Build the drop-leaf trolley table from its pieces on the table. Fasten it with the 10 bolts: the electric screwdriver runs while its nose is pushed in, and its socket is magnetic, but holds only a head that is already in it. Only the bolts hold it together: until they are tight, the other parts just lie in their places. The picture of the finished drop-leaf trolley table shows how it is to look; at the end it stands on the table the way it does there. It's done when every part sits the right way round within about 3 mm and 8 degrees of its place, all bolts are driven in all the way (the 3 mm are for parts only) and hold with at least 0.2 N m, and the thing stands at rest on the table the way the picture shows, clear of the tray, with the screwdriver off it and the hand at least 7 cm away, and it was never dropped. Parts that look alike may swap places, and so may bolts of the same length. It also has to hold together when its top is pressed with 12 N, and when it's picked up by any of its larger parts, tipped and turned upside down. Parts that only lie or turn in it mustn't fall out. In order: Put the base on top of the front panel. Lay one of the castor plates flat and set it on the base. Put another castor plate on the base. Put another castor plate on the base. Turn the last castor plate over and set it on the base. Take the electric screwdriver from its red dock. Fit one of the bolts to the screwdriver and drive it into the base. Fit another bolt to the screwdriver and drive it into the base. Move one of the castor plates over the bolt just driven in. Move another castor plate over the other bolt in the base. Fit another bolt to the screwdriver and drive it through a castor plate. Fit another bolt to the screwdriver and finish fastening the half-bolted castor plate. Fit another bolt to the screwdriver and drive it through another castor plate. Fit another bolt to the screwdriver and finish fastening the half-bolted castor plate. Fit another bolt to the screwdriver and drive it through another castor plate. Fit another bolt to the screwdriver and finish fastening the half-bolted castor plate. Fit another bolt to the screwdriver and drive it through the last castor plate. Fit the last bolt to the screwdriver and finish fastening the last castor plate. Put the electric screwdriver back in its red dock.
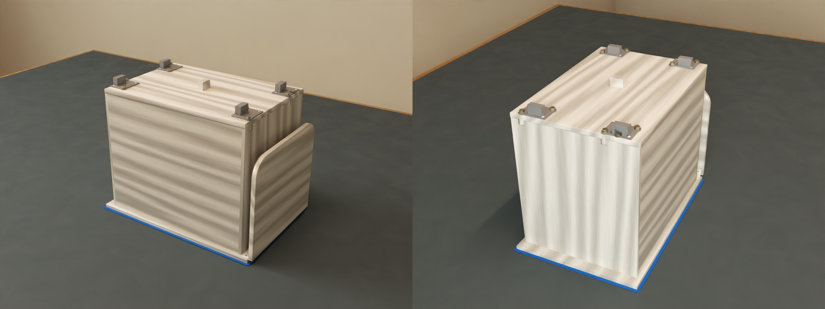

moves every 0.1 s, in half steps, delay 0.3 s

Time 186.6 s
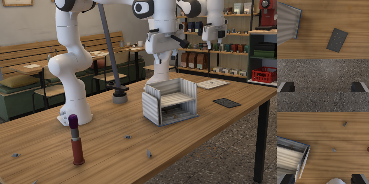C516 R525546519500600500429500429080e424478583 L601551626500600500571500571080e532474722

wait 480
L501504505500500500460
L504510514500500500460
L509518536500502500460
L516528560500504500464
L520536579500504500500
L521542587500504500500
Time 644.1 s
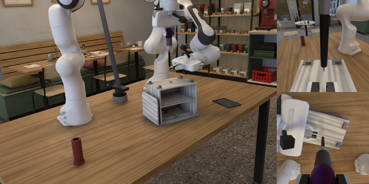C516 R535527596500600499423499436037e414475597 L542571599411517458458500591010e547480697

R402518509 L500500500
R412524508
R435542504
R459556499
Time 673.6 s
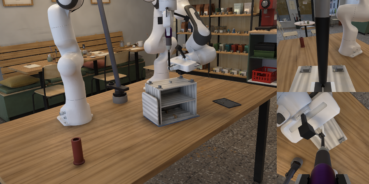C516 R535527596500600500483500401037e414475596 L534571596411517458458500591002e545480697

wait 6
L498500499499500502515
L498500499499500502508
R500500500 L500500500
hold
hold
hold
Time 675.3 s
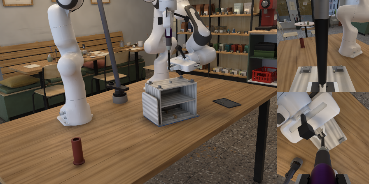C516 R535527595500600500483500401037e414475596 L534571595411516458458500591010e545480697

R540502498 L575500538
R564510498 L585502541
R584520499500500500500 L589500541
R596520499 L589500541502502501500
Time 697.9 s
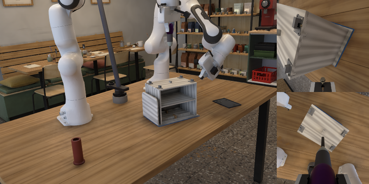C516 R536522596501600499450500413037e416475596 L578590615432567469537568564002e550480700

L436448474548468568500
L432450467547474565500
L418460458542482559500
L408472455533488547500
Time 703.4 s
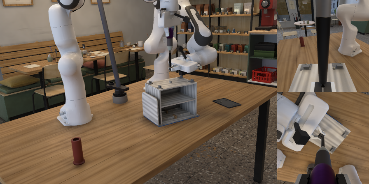C516 R536528596500600499450500413037e416475596 L535572596410516459458500591002e545480696

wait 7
L500500500500500500515
L500500500500500500508
hold
hold
hold
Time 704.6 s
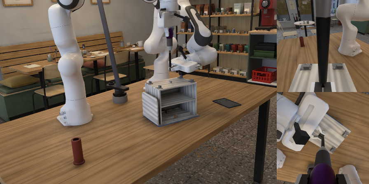C516 R536528596501600499450500413037e415475596 L535572596411517459458500591002e545480696

hold
hold
hold
L502500501
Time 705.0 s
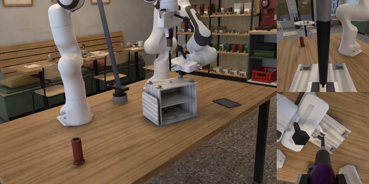C516 R536528596500600499450500413037e415475596 L535572596410517459458500591010e545480696

L510498506
L522496513
R506496501 L547496523
R518496501 L567496532
R542504504 L584498538
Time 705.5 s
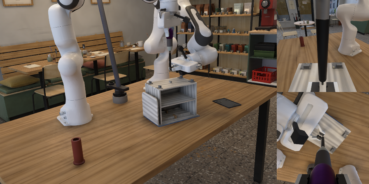C516 R536528596501600499450500413037e415475596 L537572597411517459458500591010e545480696

R564514505 L588500540
R584526508 L594502542
R589534506 L597500541
R574548504 L592500541e529512490
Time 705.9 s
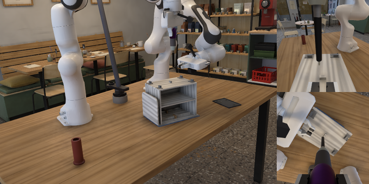C516 R542528597501600499450500413037e419476596 L552571604411517458458500591010e549480698

R550558502 L578498537
R524550503 L554498527
R505536503 L535498516
R499514502 L515500506
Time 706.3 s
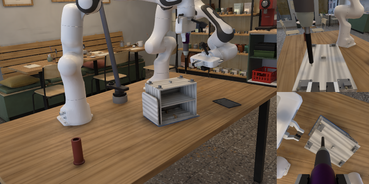C516 R558537598500600499450499413037e437481597 L571571612411517458458500591010e555482697

hold
hold
hold
L500500500
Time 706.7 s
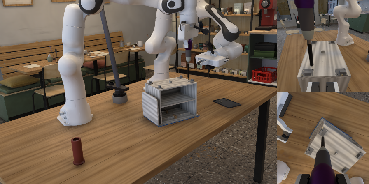C516 R560544598501600499450500413037e440482598 L577571615411517459458500591010e558483697

hold
hold
R500500500
hold
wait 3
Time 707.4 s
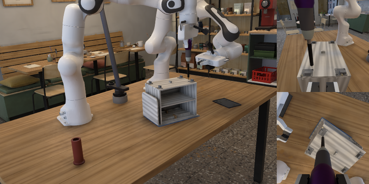C516 R560544598501600499450500413037e440482598 L577571615410516459458500591010e558483697

hold
hold
hold
hold
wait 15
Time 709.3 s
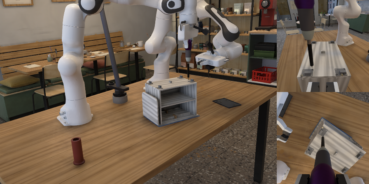C516 R560544598501600499450500413037e440482598 L577571615410516459458500591010e558483697

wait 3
R500502500
R501508498
R501510498
R502508501
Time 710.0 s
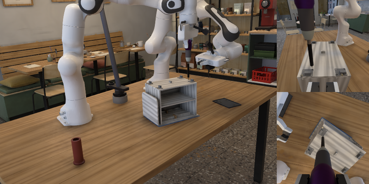C516 R560544598501600499450500413037e440482598 L577571615410516459458500591010e558483697

R502504501
R500504500
R500504500
R498502499
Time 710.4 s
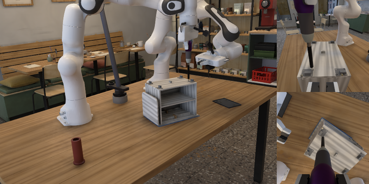C516 R561546598501600499450500413037e440482598 L577571615410516459458500591010e558483697

hold
R500498500
hold
hold
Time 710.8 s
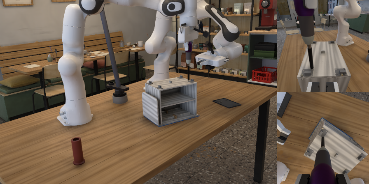C516 R560547598500600499450500413037e440482598 L577571615410516459458500591010e558483697

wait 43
R500500500 L503498502
R500502500 L514494508
R500506500 L534492518498500499500
R501508498 L558490527496502495500
R501508498 L570496532488504486500
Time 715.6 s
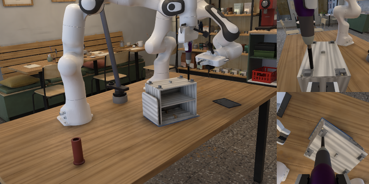C516 R560547598501600499450500413037e440482598 L577570615410516459458500591010e558483697

R500512500 L568510531472508469500
R500512500 L552526526459516455503
R500512500 L534540520452522444503
L520548514450526440503
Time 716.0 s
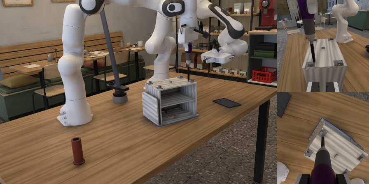C516 R561548598500600500450500413037e441483597 L588569620411519459459506591010e561484697

L513550513450530440497
R500512500 L516550512452536439500
L514548511455540439500
L514546511457544440500
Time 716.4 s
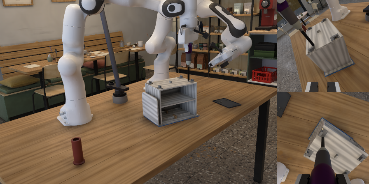C516 R561549598500600500450500413037e441483598 L597576625416538461483549586013e562484698

R500512500 L516544512460548442500
L518544513464550444500
L516544512465554445500
L516544512469558447500
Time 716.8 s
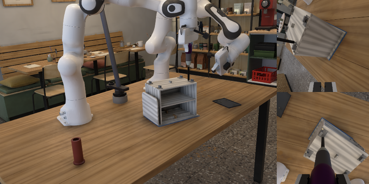C516 R561549598500600500450500413037e441483598 L600586627427560467532573560005e559483699

L516546512472560449500
L516546512474564450500
L514544511477566452500
R500512500 L514542511483568455500
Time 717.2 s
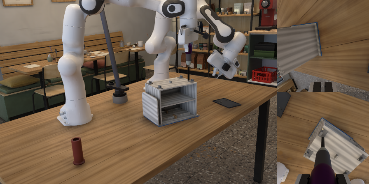C516 R561549598500600500450500413037e441483598 L604596630443578474576562518005e557482699

L515544514487570455500
R498512499 L515546514490572457500
L515544514494574459500
R498512499 L517548515500576461500
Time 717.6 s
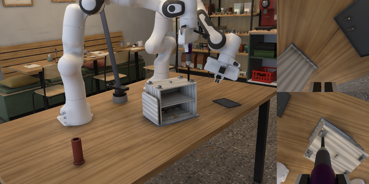C516 R561549598500600500450500413037e441483598 L608605633462591482589531466005e556482698

L515552514504576463500
L513560510507568469500
R500512500 L513570510506550478500e521530452
R500514500 L508570507505530487500
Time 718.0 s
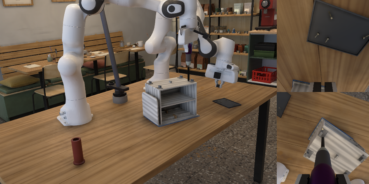C516 R560549598501600500450500413037e440483597 L612614636484598492562504422005e556483695

L501554505504512493500
L497530501
R500514500 L498512499
L500504500
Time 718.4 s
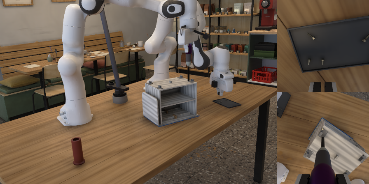C516 R560550598501600500450500413037e441483598 L615628638499600500527500404005e561489687

hold
hold
hold
hold
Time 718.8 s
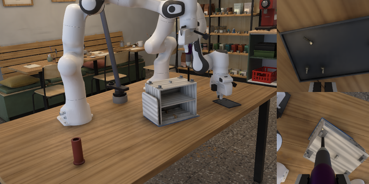C516 R561550598500600500450500413037e441483598 L614632638500600500526500403005e562491684

hold
hold
hold
hold
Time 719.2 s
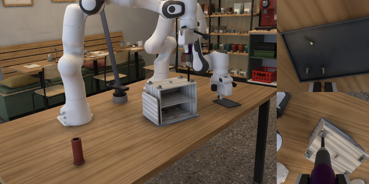C516 R561550598500600500450500413037e441483598 L614632638500600500526500404005e562491684

hold
hold
hold
hold
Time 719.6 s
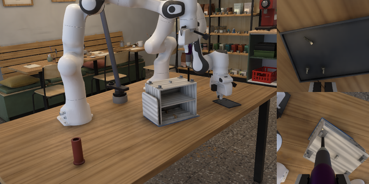C516 R561550598500600500450500413037e441483598 L614632638500600500526500404005e562491684

hold
hold
hold
hold
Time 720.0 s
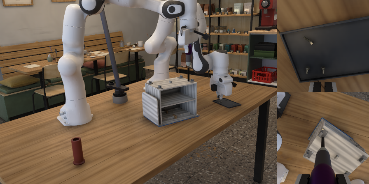C516 R561550598500600500450500413037e441483598 L614632638500600500526500404005e562491684

hold
hold
hold
hold
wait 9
